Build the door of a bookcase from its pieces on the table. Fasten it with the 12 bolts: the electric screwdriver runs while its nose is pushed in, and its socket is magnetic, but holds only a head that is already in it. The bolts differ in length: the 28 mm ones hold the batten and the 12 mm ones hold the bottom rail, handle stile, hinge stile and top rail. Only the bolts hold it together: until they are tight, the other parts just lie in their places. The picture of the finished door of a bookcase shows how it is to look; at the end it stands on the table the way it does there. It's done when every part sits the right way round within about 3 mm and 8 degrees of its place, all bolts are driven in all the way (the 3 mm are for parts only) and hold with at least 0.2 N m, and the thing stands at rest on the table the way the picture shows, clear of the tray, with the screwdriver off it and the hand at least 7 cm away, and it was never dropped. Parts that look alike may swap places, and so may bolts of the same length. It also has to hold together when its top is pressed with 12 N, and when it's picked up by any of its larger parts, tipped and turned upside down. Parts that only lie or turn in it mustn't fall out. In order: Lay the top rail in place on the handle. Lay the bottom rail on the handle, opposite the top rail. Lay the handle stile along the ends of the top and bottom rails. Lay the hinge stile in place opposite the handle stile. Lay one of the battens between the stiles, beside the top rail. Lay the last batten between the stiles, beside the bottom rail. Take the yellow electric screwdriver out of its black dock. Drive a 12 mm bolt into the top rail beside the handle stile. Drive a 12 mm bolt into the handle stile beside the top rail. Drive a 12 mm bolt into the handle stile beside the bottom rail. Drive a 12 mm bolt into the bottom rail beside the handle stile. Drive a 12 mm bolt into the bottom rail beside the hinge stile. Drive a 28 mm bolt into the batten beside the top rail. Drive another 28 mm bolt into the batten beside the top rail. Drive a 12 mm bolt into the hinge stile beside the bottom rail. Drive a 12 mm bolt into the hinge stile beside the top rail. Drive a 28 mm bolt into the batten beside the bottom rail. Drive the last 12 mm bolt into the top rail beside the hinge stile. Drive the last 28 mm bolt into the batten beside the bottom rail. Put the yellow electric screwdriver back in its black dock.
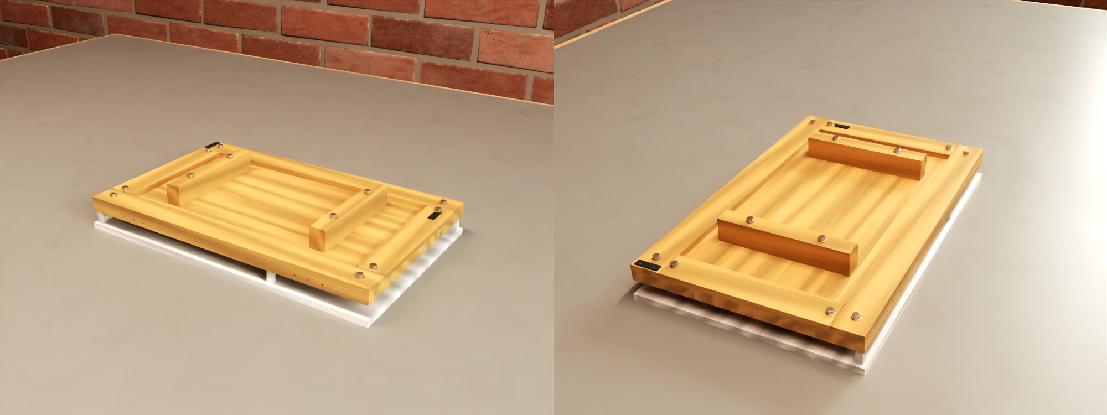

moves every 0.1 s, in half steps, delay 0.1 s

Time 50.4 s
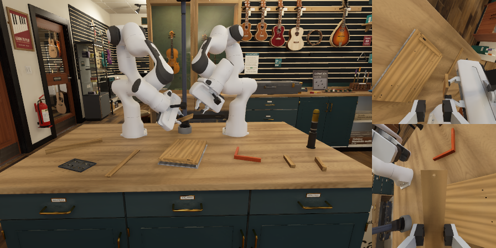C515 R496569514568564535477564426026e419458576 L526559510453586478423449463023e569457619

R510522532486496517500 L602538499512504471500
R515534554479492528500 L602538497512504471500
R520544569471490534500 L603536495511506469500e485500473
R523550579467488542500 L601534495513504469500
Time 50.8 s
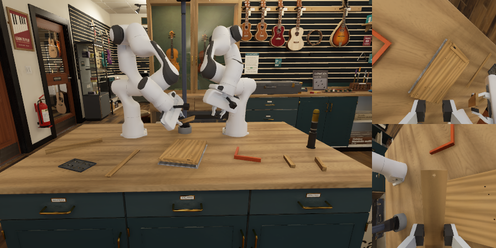C515 R499574522557577529473552419026e423456583 L546565509470594486413467462023e566457616

R523552581468486544500 L596532499512504471500
R524548576471486541500 L584528499511504476500
R526544569475486535500 L571524499509504481500
R526544563479488532500e524510482 L560520498507502483500
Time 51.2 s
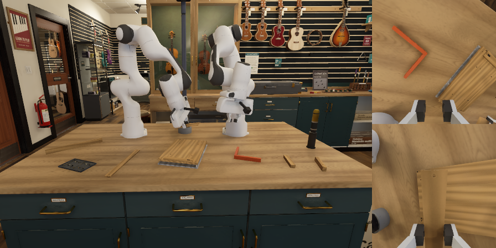C515 R503585538528595514469523408026e428457585 L565572509489599495408488463023e566457609

R523550560480488529500 L551518496505502484500
R519556553483490526500e541520470 L541514496505502488500
R513560542488492521500 L529508497504502492500
R508558527492494513500 L515504500501500496500
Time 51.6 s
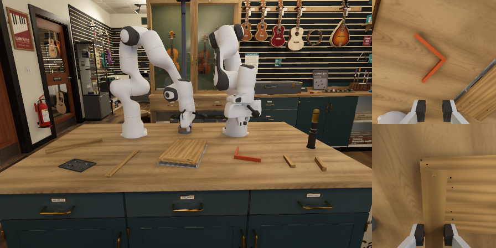C515 R508595550506600502473504404026e436461579 L575575509498600500406498465023e567456604

R502554514
R500544506 L502500499
R499530503500500500500
R500516500
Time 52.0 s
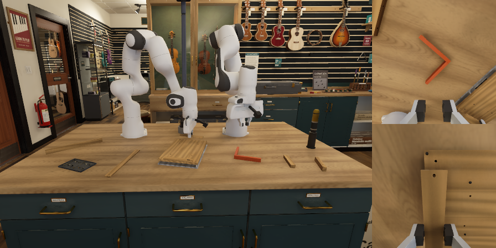C515 R509606553502600500475500403026e443465573 L576576508500600500406500465023e567456604

hold
hold
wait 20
R498504501
R496512501499500498500
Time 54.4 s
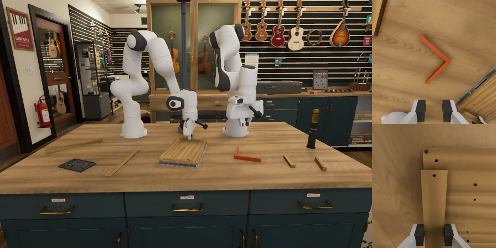C515 R509607553502600499475500403026e443466573 L576576508500600500406500465023e567456604

R496514501
R496512501499500498500
R498508501
R498508501
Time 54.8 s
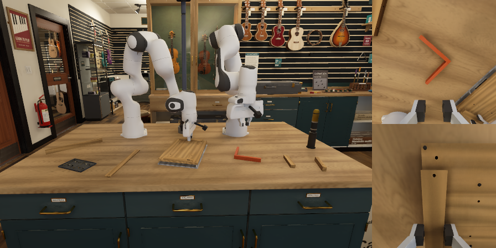C515 R508610553503600499475500403026e445467572 L576576508500600500406500465023e567456604

hold
R500504500
hold
hold
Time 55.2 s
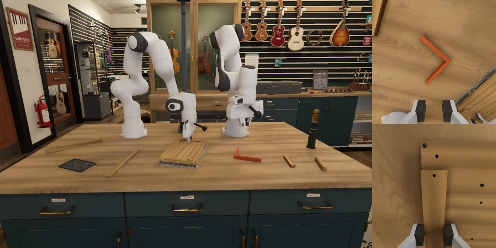C515 R508610553503600499475500403026e445467571 L576576508500600500406500465023e567456604

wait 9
R500502500
R500500500
hold
hold
R500500500500500500514
R500500500500500500510
hold
hold
hold
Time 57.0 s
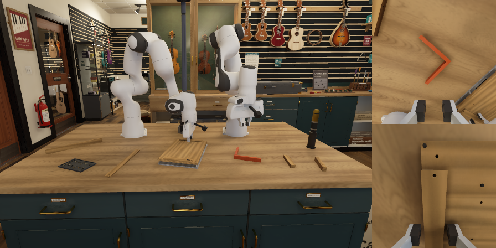C515 R508610553503600499475500403036e445467571 L576576508500600500406500465023e567456604

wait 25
R500498500
R497484499
R495464497500502500500
R482450491500510500500
R463448482500520500508
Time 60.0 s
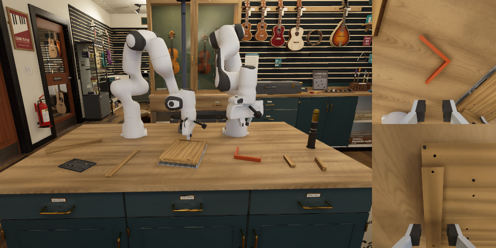C515 R506604552504600499472500404036e440463575 L576576508500600500406500465023e567456604

R438454471500534500500
R419464463503544501500
R408478454503550501500
R405486450503552501500
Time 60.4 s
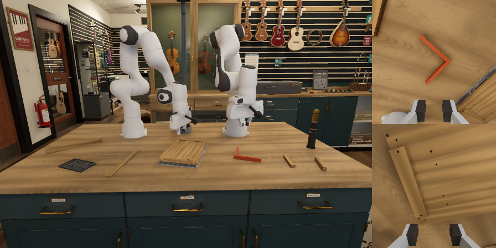C515 R488596543503600499441501419044e429457585 L576576508500600500406500465023e567456604

R403492451503552503500
R403496451503552503500
R403500451501552502500
R403500451501552502500
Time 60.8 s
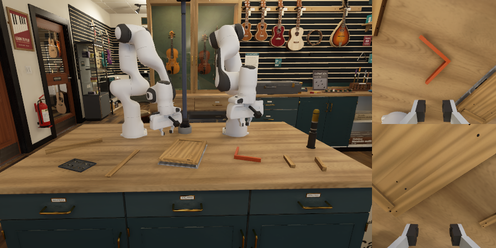C515 R467595533503600499415502448044e424455589 L576576508500600500406500465023e567456604

R403504451501554504500
R403510451501554504500
R406514454501552502500
R408518456501552502500
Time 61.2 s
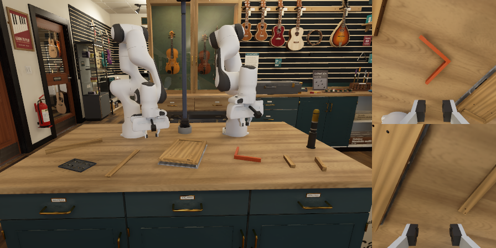C515 R447597523501600500401501485044e420455586 L576576508500600500406500465023e567456604

R412522461501548502500
R420524465501542502500
R435522472501534502500
R450520480499528503500
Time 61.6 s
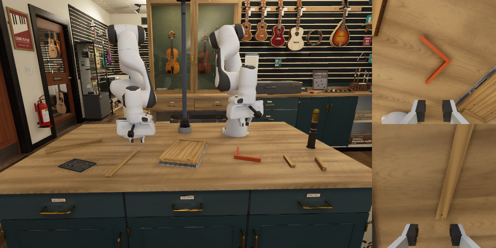C515 R432602517500600501401500512044e416457577 L576576508500600500406500465023e567456604

R467516487498518501500
R481510491498510501500
R490504495
R497502499500502500500
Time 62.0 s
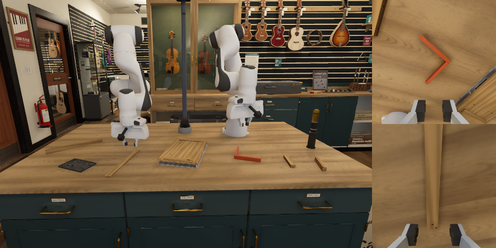C515 R427604515500600500402500521044e415458573 L576576508500600500406500465023e567456604

hold
hold
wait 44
R498506488
R494516468
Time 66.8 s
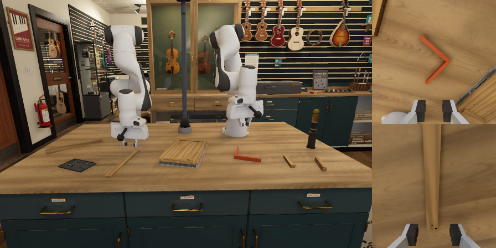C515 R427604514500600500402500522044e415459572 L576576508500600500406500465023e567456604

R491526451
R489530438
R490532442500502500500
R493530452
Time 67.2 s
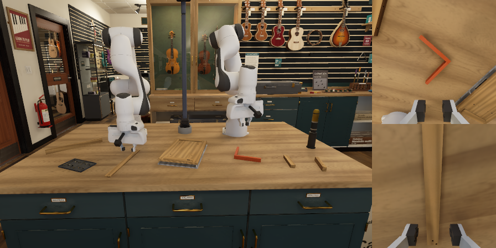C515 R425610504500600500402500522044e414465560 L576576508500600500406500465023e566456604

R495526466
R496522480
R497520490
R499518496
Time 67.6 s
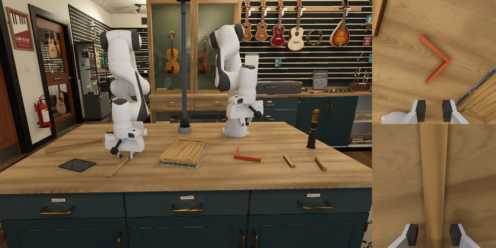C515 R424615497500600501403500523044e414469554 L576576508500600500406500465023e567456604

R501512497
hold
R501502502
R501502502
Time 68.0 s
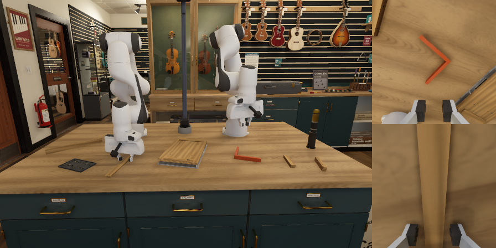C515 R424617497500600500403500523044e415470552 L576576508500600500406500465023e567456604

R500502500
R500502500
R500502500
R500502500
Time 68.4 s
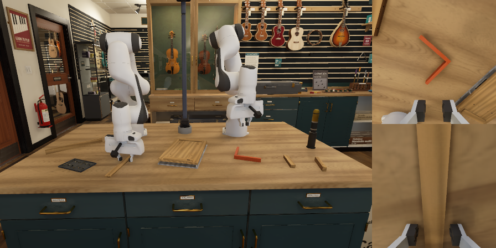C515 R424618497500600500403500523044e415471552 L576576508500600500406500465023e567456604

R500502500
hold
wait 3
Re511500501
hold
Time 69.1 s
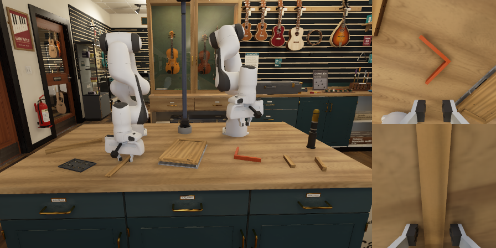C515 R424618497500600500403500522044e416471552 L576576508500600500406500465023e567456604

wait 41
R500500500
R500498500
hold
hold
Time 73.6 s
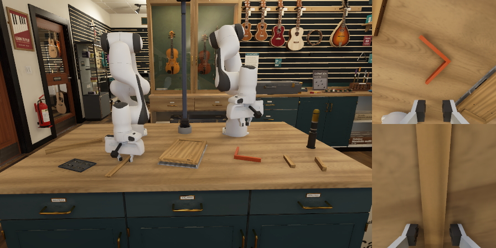C515 R424618497500600500403500522044e416471552 L576576508500600500406500465023e567456604

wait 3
R500500500500500500460
R500500500500500500460
R500500500500500500460
R500500500500500500469
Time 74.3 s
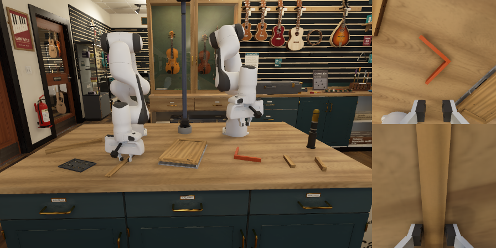C515 R424618497500600500403500523026e416471552 L576576508500600500406500465023e567456604

hold
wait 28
R500496500 L498500501501500502520
R502480499 L485498500500504513500
R504462499499500498500 L467496502499508530500e520494498
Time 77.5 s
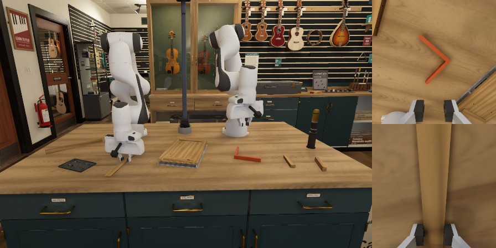C515 R425615497500600500403500523025e416470553 L574575509493600500406493467043e568456604

R515446500499498492500 L442490504497512551500
R528438502501498483500 L422484504495514571500
R549430501501496470500 L409482504493516584500
R565428500502494460500 L402480502490518593500
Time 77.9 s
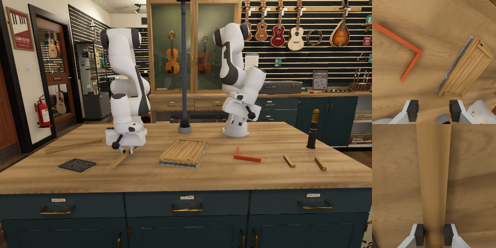C515 R432602497516599500403516520025e412462564 L557572509444583499419445478043e576454602

R580432500501492449500 L400478502486516597500
R590434501500492446500 L402476502483512593500
R597438501498492442500 L412476501485508585500
R601440500498492442500 L427476500486506576500
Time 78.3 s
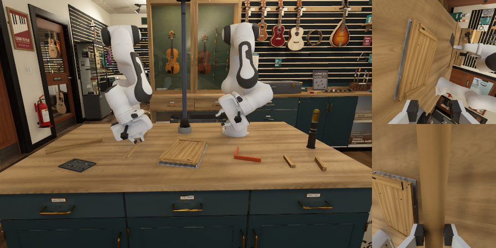C515 R451588498553585500416552514025e411458573 L537567510405532500468406493043e588455585

R602446499496492440500 L443480499488502561500
R604450497496494440500 L458488501490500547500e547528431
R604454498496494440500 L473492502493500532500
R604454498494494441500 L484496503498500520500
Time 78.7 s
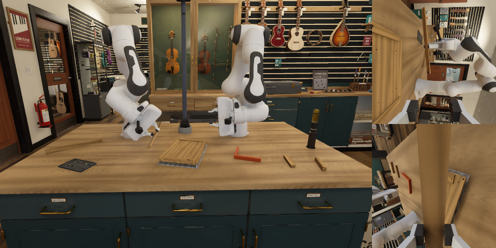C515 R471579497580561501440579509025e411459571 L530565510400504499496400500043e597460571

R604456497494496441500
R602458497494498441500 L499500503501500504500
R594460498494498447500e485530446
R584462499494498454500
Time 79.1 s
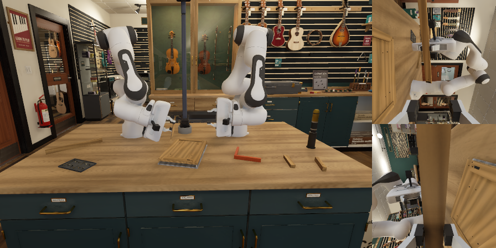C515 R492570497597525501475597503025e407464561 L529565510400500499500400500043e598461569

R567470500496500461500 L500500500
R550478499497502470500
R532486500498500480500
R517490501500500487500
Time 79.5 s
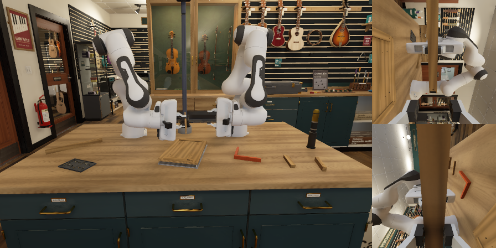C515 R503565497600502501498600500025e405470553 L529565510400500499500400500043e598461569

R507496502500500494500
hold
hold
hold
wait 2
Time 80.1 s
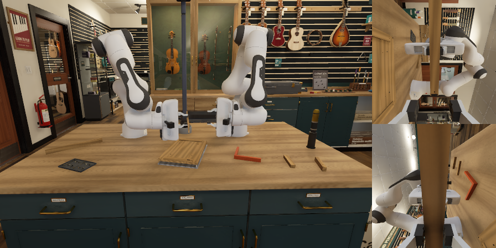C515 R504564497600500501500600500025e405470552 L529565510400500499500400500043e598461569

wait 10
L489500499
L472500498
L456498499
L443498499
L437498499
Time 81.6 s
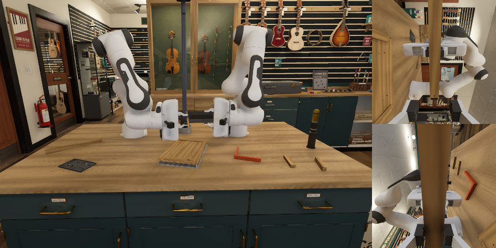C515 R504564497600500501500600500025e405470552 L522564510400500499500400500043e596462567

L437498499
L446498500497500499500
L458500499
L468500500
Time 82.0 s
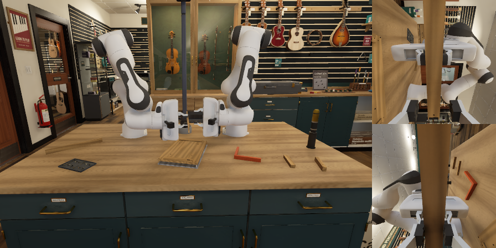C515 R504564497600500501500600500025e405470552 L509564510400500500500400501043e593463565

L475500500
L481500500
L485500500
L490500501500500500460
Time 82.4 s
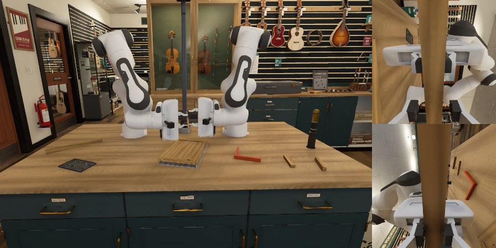C515 R504564497600500501500600500025e405470552 L505564510400500500500400501043e592464564

L496500499500500500460
L500500500500498500460
L500500500500498500464
hold
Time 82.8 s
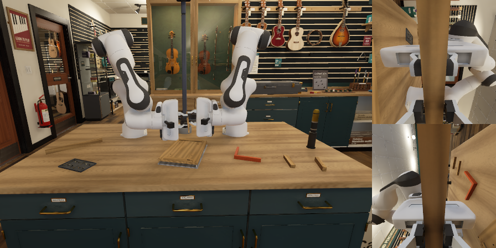C515 R504564497600500501500600500025e405470552 L504564510400500499500400501025e592464564

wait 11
R500500500500500500518
hold
hold
hold
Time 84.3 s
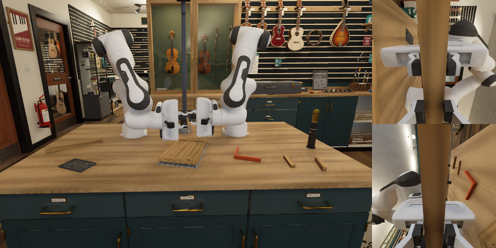C515 R504564497600500501500600500043e405470552 L504564510400500499500400501025e592464564

hold
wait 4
Re508496504 Le479496507
hold
hold
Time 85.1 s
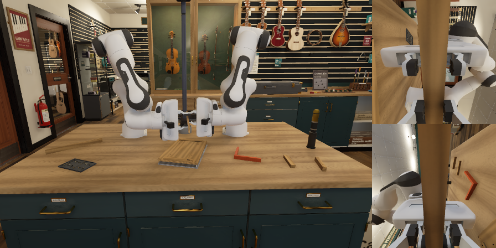C515 R504564497600500501500600500043e406470553 L504564510400500499500400501025e589463565

hold
hold
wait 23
R496500499
R479500498
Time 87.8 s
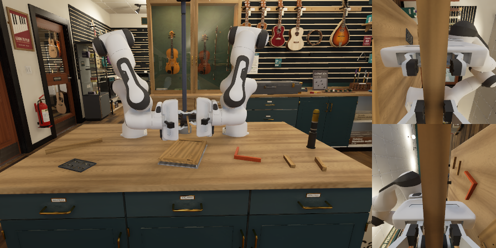C515 R503564497600500501500600500043e406470553 L504564510400500499500400501025e589463565

R453500498
R423506501493500504500
R404510503483500512481
R398518509471498520500
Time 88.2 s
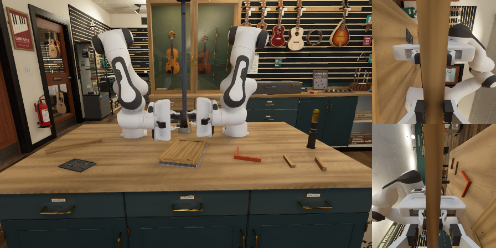C515 R486566498600506500494599491042e403466558 L504564510400500499500400501025e589463565

R397522514462496527500 L503502501501500496500
R396524516459492530500 L509510508498502482500
R396524516457490530500 L515522514495502464500
R396526516457488530500 L522540524490502442500
